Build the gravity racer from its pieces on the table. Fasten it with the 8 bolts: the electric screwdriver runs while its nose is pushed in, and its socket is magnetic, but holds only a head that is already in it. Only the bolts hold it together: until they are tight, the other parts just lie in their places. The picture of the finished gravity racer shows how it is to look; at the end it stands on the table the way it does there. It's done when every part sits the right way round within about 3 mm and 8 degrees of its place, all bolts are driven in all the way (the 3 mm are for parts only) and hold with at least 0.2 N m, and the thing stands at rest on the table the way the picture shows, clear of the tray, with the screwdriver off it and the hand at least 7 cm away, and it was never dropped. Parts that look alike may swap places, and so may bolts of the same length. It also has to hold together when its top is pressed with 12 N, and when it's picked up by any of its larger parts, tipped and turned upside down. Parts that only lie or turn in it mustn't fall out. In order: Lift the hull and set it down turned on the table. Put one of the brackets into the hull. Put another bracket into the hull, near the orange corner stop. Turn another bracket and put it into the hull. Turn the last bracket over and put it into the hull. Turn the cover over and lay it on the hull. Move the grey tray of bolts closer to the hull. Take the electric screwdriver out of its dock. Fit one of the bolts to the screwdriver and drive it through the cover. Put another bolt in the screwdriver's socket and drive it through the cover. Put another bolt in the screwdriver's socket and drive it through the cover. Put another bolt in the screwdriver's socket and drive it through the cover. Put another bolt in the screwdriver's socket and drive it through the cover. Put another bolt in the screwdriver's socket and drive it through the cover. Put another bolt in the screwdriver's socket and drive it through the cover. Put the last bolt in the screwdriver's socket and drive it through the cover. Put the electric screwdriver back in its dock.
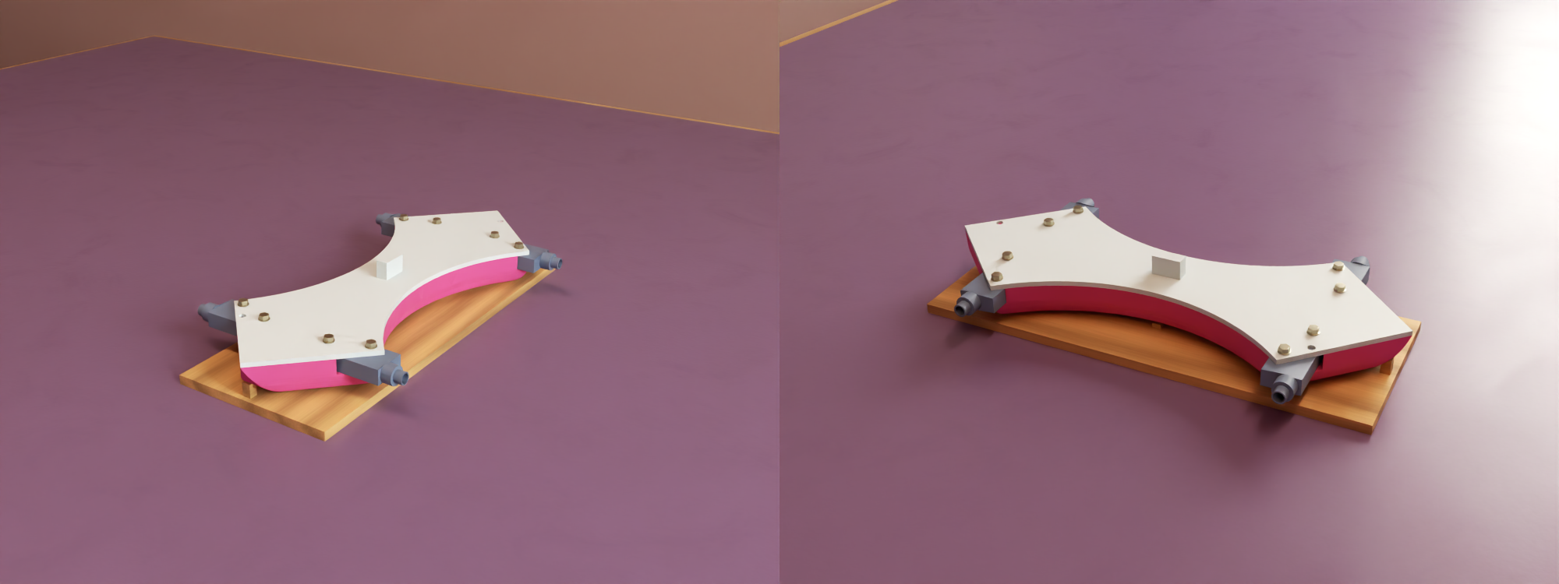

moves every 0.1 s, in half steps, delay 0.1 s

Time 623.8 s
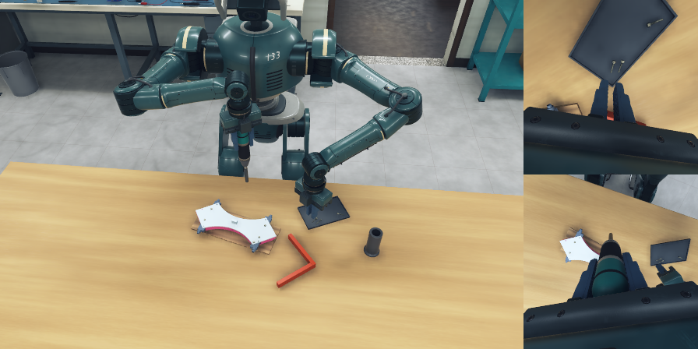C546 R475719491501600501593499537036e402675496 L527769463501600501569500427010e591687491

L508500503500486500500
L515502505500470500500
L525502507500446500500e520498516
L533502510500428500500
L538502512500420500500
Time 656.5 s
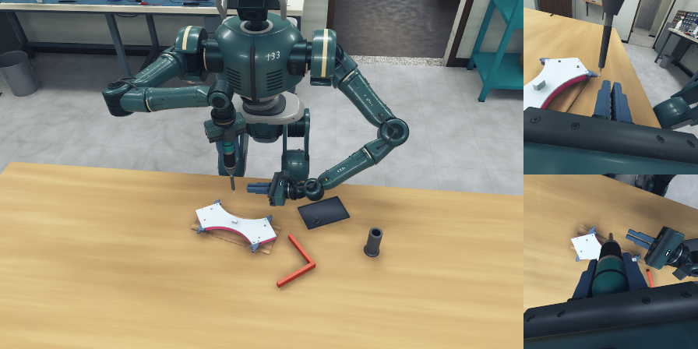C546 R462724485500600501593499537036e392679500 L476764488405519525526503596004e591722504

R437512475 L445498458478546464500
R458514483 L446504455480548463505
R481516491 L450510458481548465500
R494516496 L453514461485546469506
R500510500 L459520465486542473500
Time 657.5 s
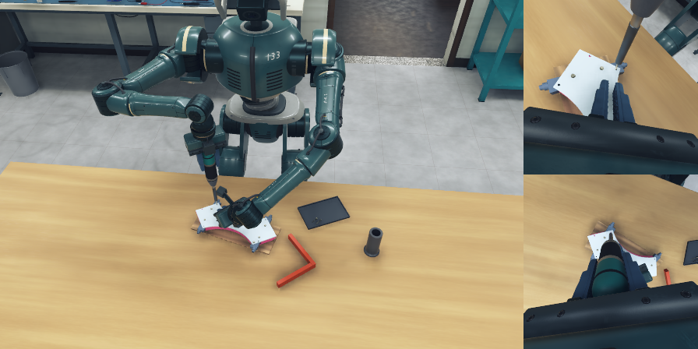C546 R450730480500600501593499537036e381683507 L456772471454563562580500559009e536706479

L500510500
R500498500 L500510500
hold
hold
hold
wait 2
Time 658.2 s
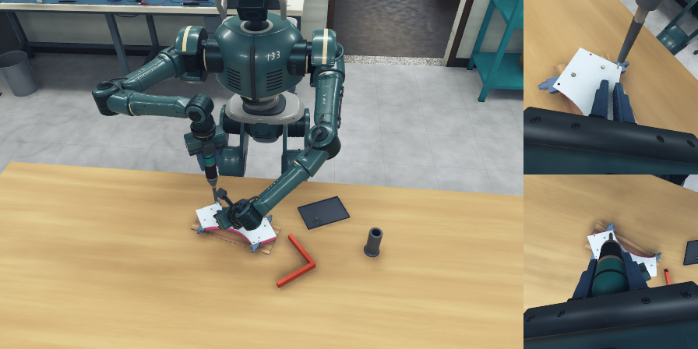C546 R450730480500600501593499537036e381683507 L456772471454563563581500559009e534707479

hold
L503510501
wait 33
R500498500
R501500502
hold
R500502500
hold
R498502501
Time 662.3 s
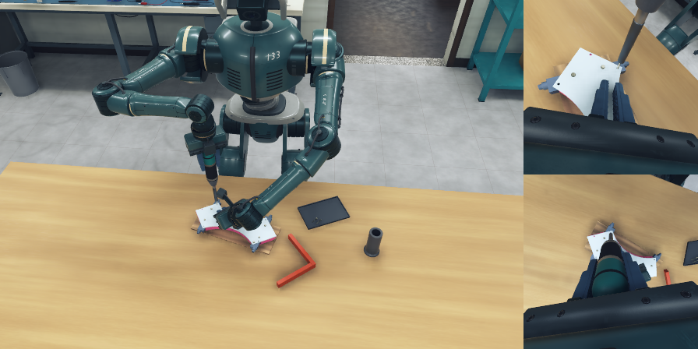C546 R450730480500600501593500537036e381684507 L456772471454563563581500559009e534707479

R498502501
R500502500
R500502500
hold
R500502500
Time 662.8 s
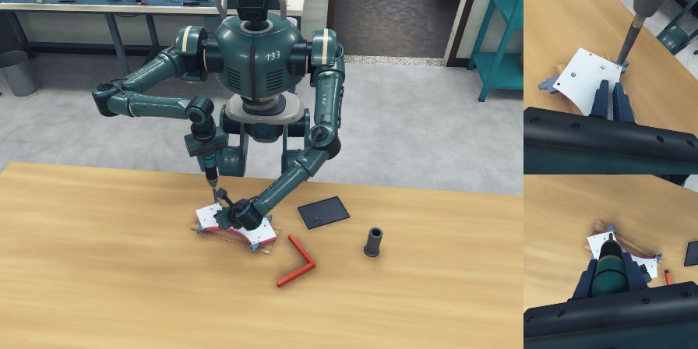C546 R449731481500600501593499537036e381684507 L456772471454563563581500559009e534707479

R500504500
R500506500
R499508498
R499506498
hold
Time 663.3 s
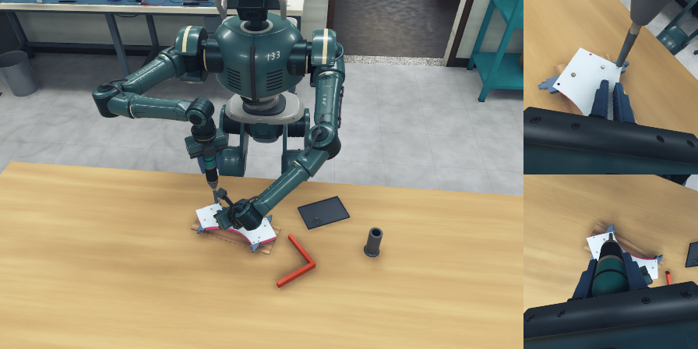C546 R449733481500600501593499537036e381685507 L456772471454563563581500559009e534707479

R500498500
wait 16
R500504500
R500508500
R500512500
R500512500
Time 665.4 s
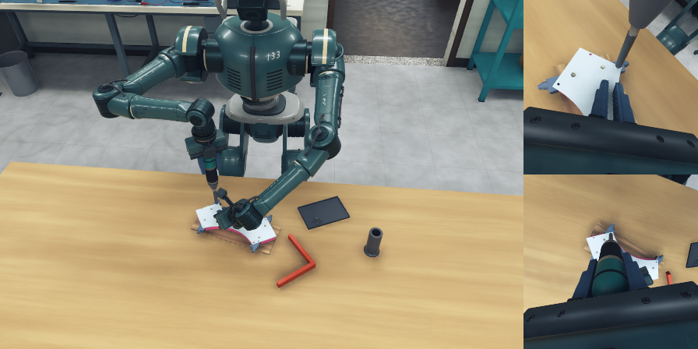C546 R450734481500600500593500537036e381685507 L456772471454563563581500559009e534707479

hold
hold
R498510501
hold
hold
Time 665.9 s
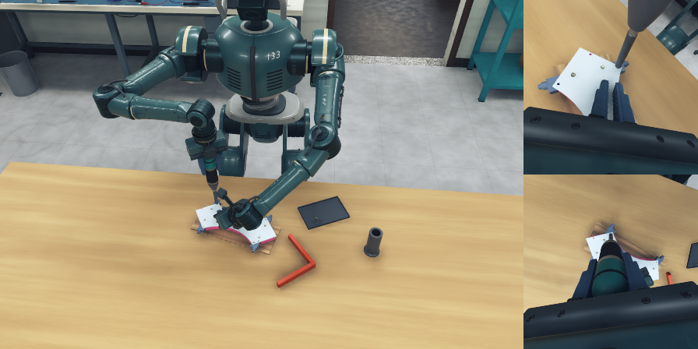C546 R450735481500600500593500537036e381686507 L456772471454563563581500559009e534707479

R499510498
hold
hold
R498510501
hold
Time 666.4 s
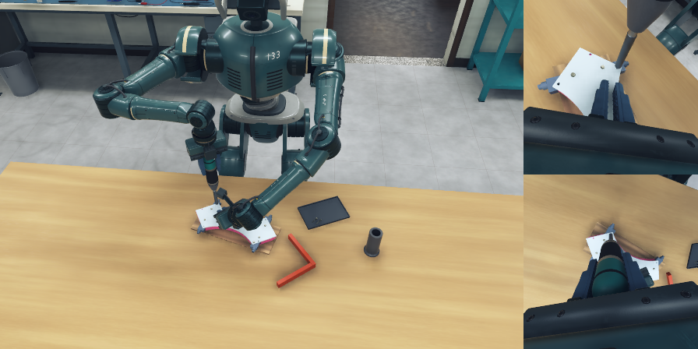C546 R450735481500600501593500537036e381686507 L456772471454563563581500559009e534707479

hold
R500510500
hold
hold
R497510499
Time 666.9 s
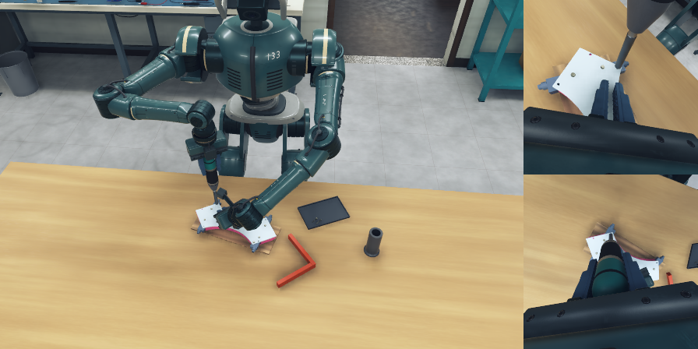C546 R450735481500600500593500537036e381686507 L456772471454563563581500559009e534707479

hold
R500510500
R500512500
hold
hold
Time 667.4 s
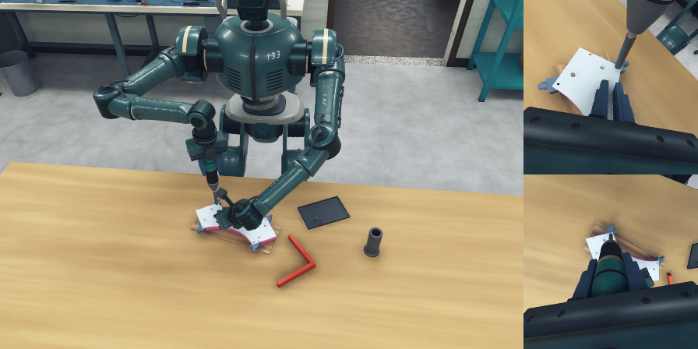C546 R450735481500600500593500537036e381686507 L456772471454563563581500559009e534707479

hold
hold
hold
hold
hold
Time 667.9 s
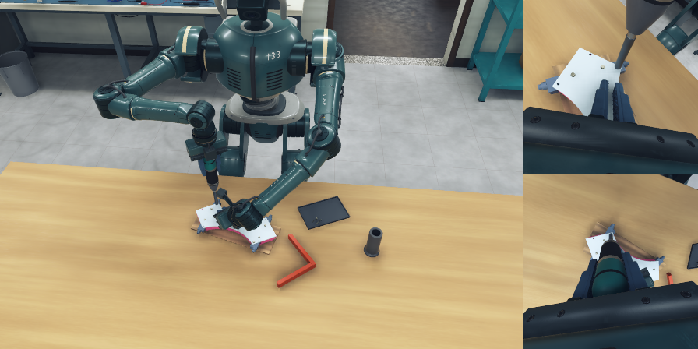C546 R450736481500600500593500537036e381686507 L456772471454563563581500559009e534707479

hold
hold
hold
R498512501
hold
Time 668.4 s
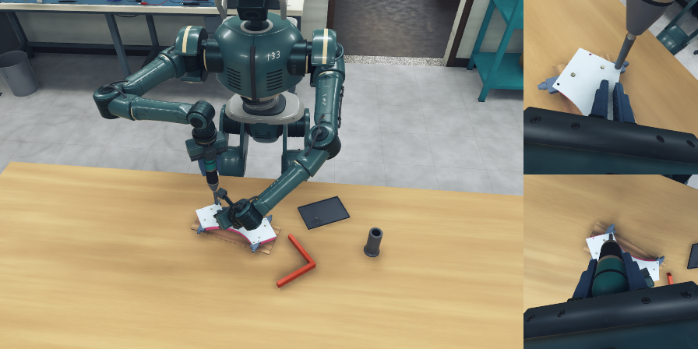C546 R450736481500600500593500537036e381686507 L456772471454563563581500559009e534707479

hold
R500510500
hold
hold
R499510498
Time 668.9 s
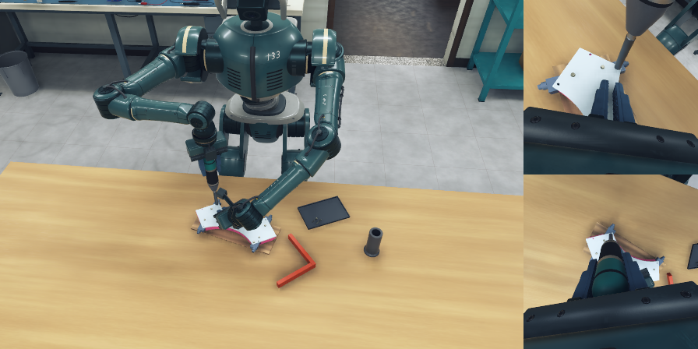C546 R450736481500600500593500537036e381687507 L456772471454563563581500559009e534707479

hold
R498512501
hold
hold
hold
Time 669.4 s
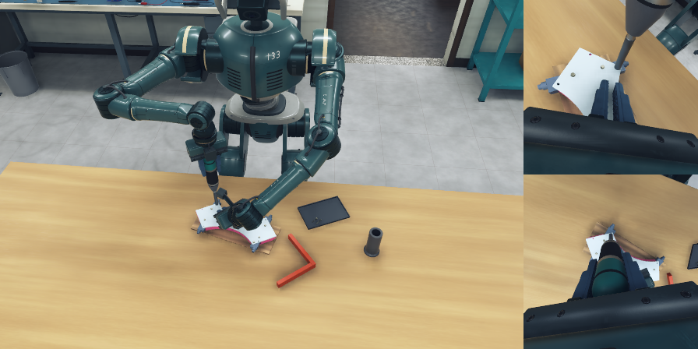C546 R450736481500600500593500537036e381687508 L456772471454563563581500559009e534707479

hold
hold
hold
hold
hold
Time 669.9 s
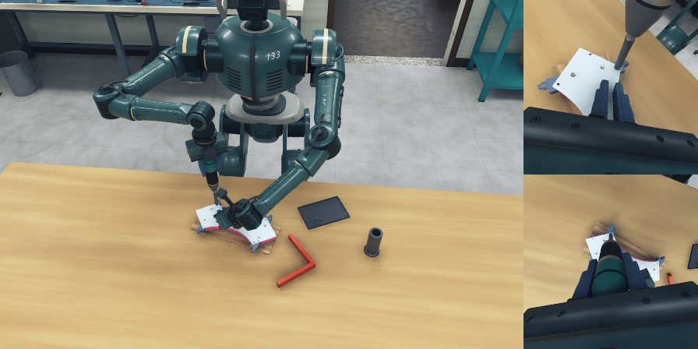C546 R450736481500600500593500537036e380687508 L456772471454563563581500559009e534707479

R499512498
hold
hold
R498510501
hold
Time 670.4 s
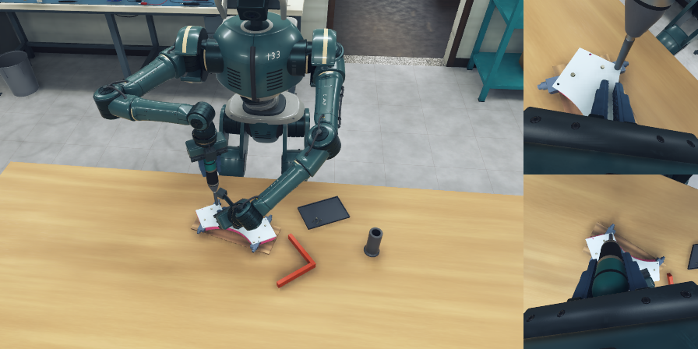C546 R450736481500600501593500537036e381687507 L456772471454563563581500559009e534707479

hold
hold
hold
hold
Re511576500
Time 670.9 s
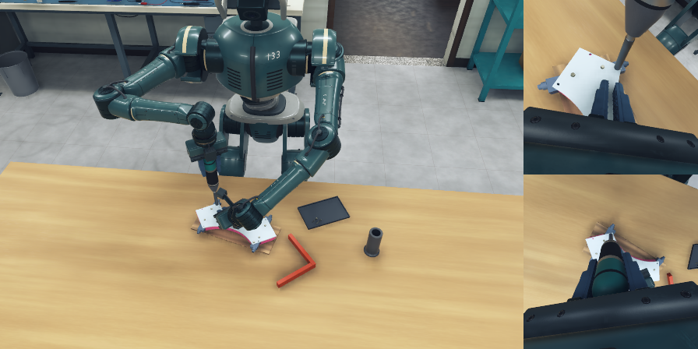C546 R450736481500600500593500537036e380687508 L456772471454563563581500559009e534707479

hold
hold
hold
hold
hold
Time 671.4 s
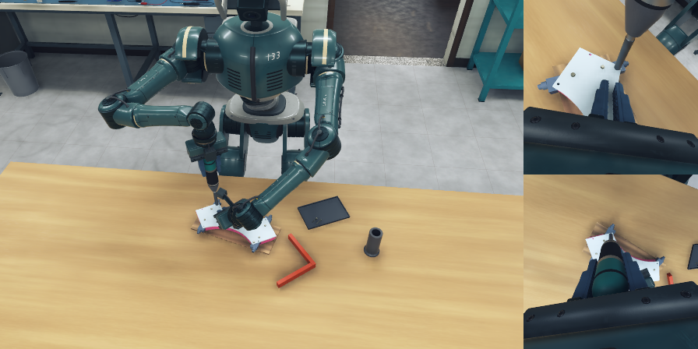C546 R450736481500600500593500537036e382696507 L456772471454563563581500559009e535707479

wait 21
R500506500
R500502500e498488501
R499494498
R499488498e497478499
R500484500
R500476500 L503508501
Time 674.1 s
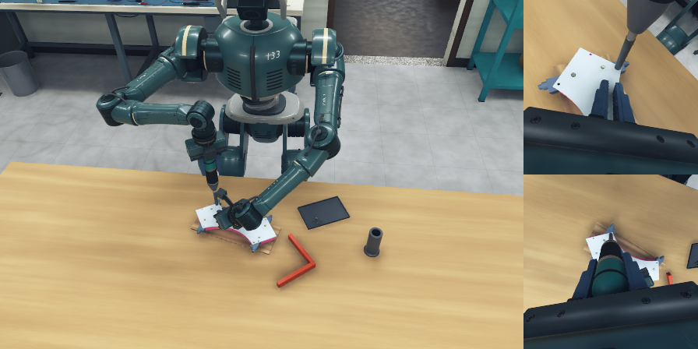C546 R449735480500600501593499537036e381693507 L456772471454563563581500559009e534707479

R500480500 L503502501
R499484498 L503494501
R500482500e501482497 L509478501500496496500
R503478503e501472497 L519464498502492490500e531462487
R518470507e511464491 L544462496506482478500
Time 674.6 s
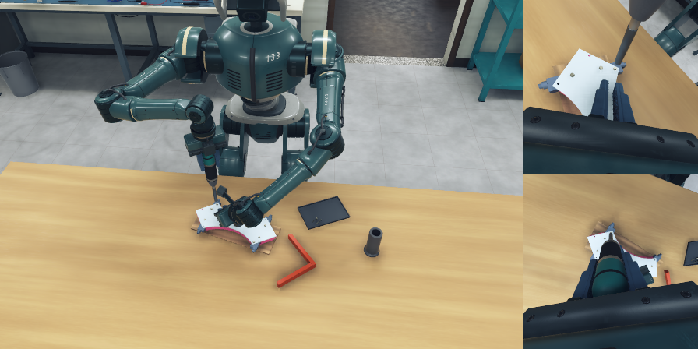C546 R449730481500600501593499537036e382689507 L457769471454564562579498561009e537705478

R537462515 L565468494508470468500e565440490
R558468523e544474470 L585478496510462461500
R574474527501500502500e557460465 L596482496512458456500
R582474530e564448466 L597478493511452454500e572434506
R579482532 L596486496513448453500
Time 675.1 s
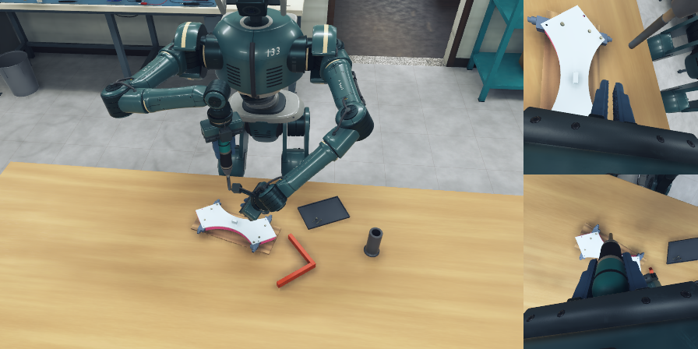C546 R464721486499600501593500537036e390680500 L478761470459574553550469581009e553687476

R561486522 L596486496512442451500
R540488513 L592484496510438452500e560444523
R518494507e516492497 L589494499508436453500e566472528
L587498500508432453500e570492531
L581500501505428455500e563492532
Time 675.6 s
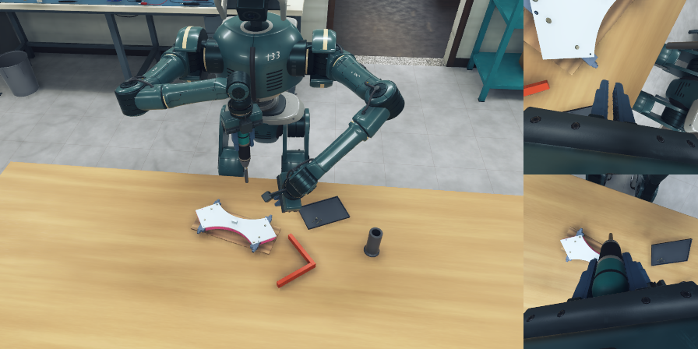C546 R476719490499600501593500537036e403675495 L503758469468586539481454587009e572674482

L572506502504428457500e556498530
L567512500502424460500e549506529
L563514499500422463500e542506528
L553518501496422465500e536510524
L545520505495422467500e530512520
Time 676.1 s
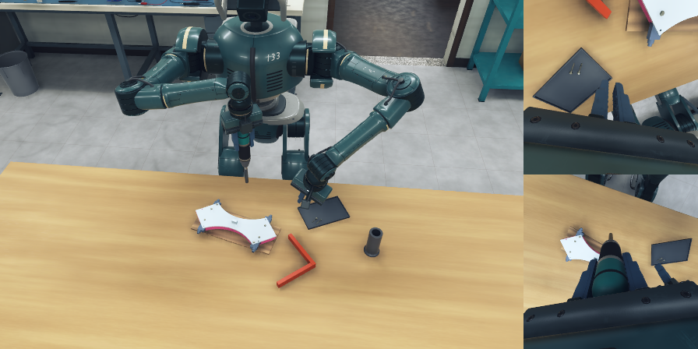C546 R476719490499600501593500537036e403675495 L522761470481596522416473547009e588674490

L540526507493418473500e524514516
L535530505490420476500e521522515
L528534505489422479500
L521534508488426481500
L513524505490444487500e502518499
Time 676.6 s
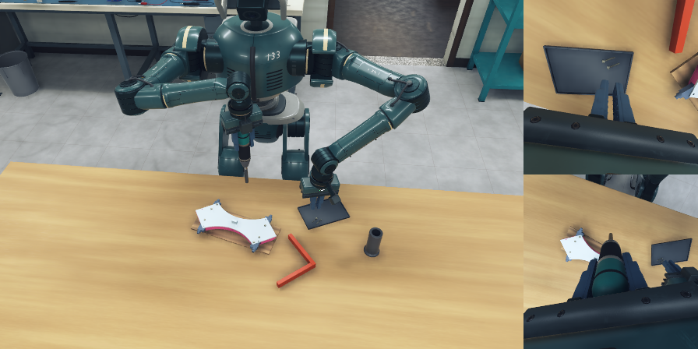C546 R476719490499600501593500537036e403675495 L531769471495600504403496477009e595679494

L509516505494464492500e505526502
L505508502496482495500
L501504502497494499500
hold
hold
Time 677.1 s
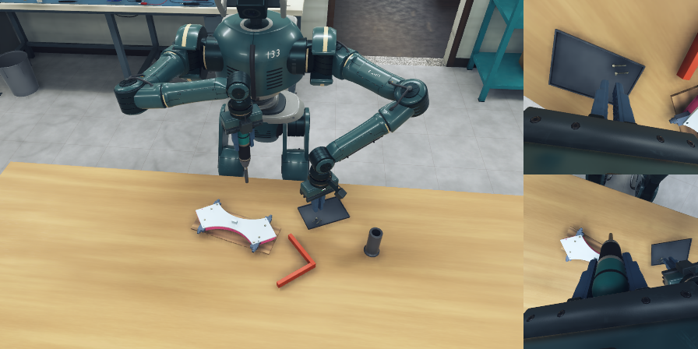C546 R476719490499600501593500537036e403674495 L532772472501600499411500455009e595682495

hold
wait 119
L499500498500498500507
L498508494500490500500
L493516490500480500515
L489524485500468500500
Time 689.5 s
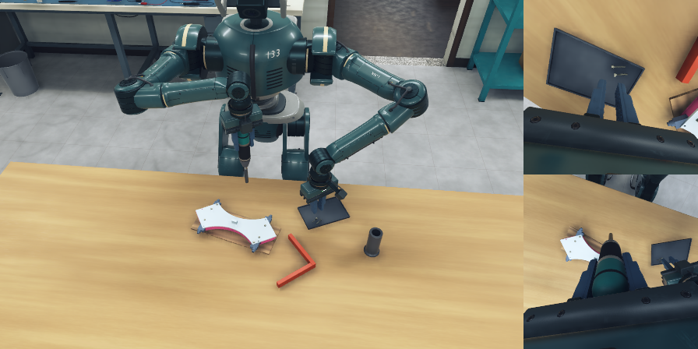C546 R476719490499600501593500537036e403674495 L532773471501600499413500450021e595683494

L488528481500464500505
L492526486500472500500
L498520494500486500500
L499516498
L500514500500498500497
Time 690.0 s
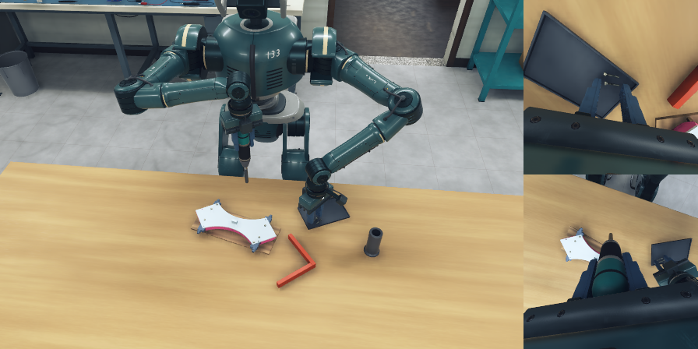C546 R476719490499600501593500537036e403674495 L530779468501600499427500432030e591687491

L500508500
L500502500498500501497
hold
L500500500500500500497
hold
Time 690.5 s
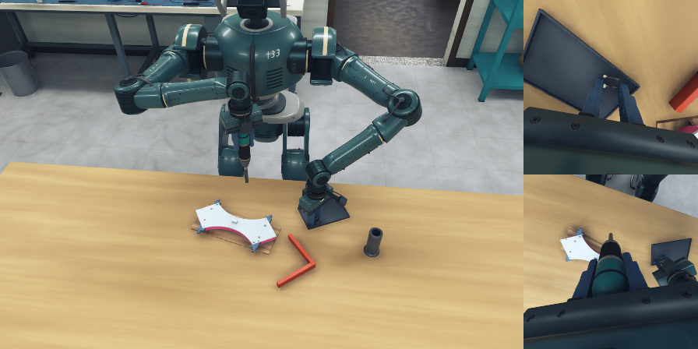C546 R476719490499600501593500537036e403674495 L530781468501600499427500432023e591688491

L500500500500500500497
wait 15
L501500502500502500500
L501500502500506500500
L501498506500514500500
L503498512500528500500
